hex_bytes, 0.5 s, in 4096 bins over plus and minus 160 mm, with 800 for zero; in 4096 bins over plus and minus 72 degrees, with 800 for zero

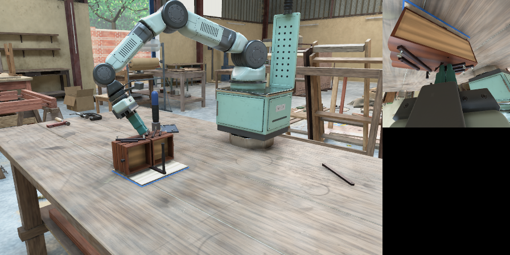R -172 258 941, 54 84 -4, 7 1 100, 6. Camera 389, 0 26 97, 100 1 0

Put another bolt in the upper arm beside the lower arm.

80C7FF819800800800F53
